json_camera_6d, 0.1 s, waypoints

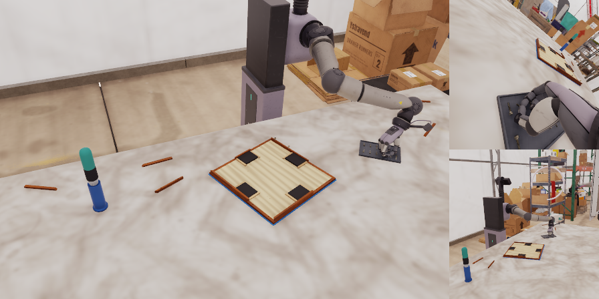R 610 28 1455, 10 90 43, -93 23 -28, 0, tips 15 34 89, 16 44 91, 5 36 58, -8 34 52. Base. Camera 914, 0 -79 -61
{"arm": {"position": [0.610, 0.028, 1.455], "rotation": [0.349, 0.371, -0.861, -0.932, 0.230, -0.278], "gripper": 0.000, "thumb": [0.015, 0.034, 0.089], "index": [0.016, 0.044, 0.091], "middle": [0.005, 0.036, 0.058], "ring": [-0.008, 0.034, 0.052]}, "base": [0.000, 0.000, 0.000]}

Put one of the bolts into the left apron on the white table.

{"arm": {"position": [0.610, 0.022, 1.449], "rotation": [0.346, 0.370, -0.862, -0.933, 0.229, -0.277], "gripper": 0.000, "thumb": [0.015, 0.038, 0.088], "index": [0.016, 0.041, 0.090], "middle": [0.005, 0.037, 0.056], "ring": [-0.008, 0.035, 0.051]}, "base": [0.000, 0.000, 0.000]}
